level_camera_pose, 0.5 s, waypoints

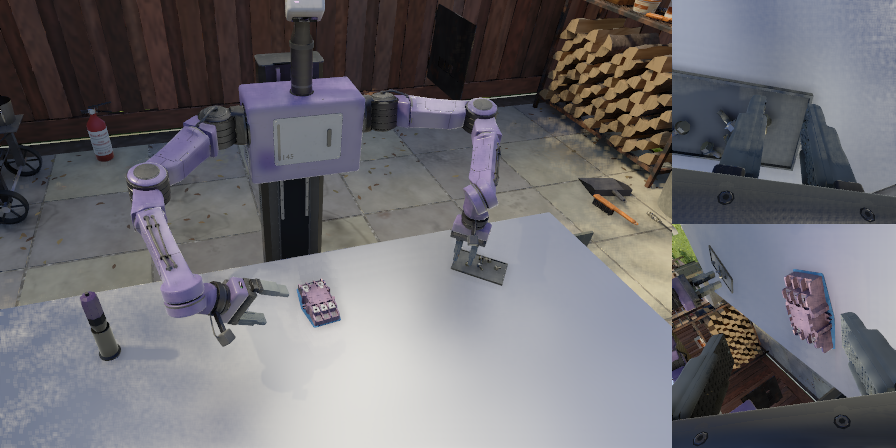R -110 818 730, 74 54 39, -54 83 -13, 86. L 399 905 1006, 0 100 -1, -90 0 43, 30. Base. Camera 958, 3 62 78, 100 -4 0
R472704433574554539446583487086 L600726502500600499410500543030 B500500500

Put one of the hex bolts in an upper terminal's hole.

R472705432 L604726503500600500406500534016
